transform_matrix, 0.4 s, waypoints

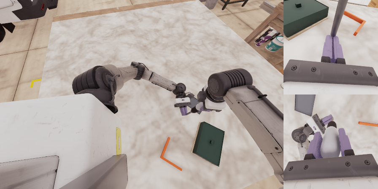R 468 163 1048, 20 -7 -98, -32 -95 1, 34. L 465 174 834, -2 -99 -15, -100 2 0, 1. Base. Camera 167 60 1454, 5 42 -91, 99 -12 0
right matrix: 0.928 -0.315 0.198 0.468 -0.307 -0.949 -0.073 0.163 0.211 0.007 -0.978 1.048; gripper: 0.034
left matrix: 0.000 -1.000 -0.023 0.465 -0.145 0.023 -0.989 0.174 0.989 0.003 -0.145 0.834; gripper: 0.001
base: 0.000 0.000 0.000

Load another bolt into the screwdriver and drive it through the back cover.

right matrix: 0.970 0.118 0.211 0.468 0.117 -0.993 0.017 0.163 0.212 0.008 -0.977 1.047; gripper: 0.013
left matrix: -0.003 -1.000 -0.022 0.466 -0.139 0.022 -0.990 0.174 0.990 0.000 -0.140 0.835; gripper: 0.003
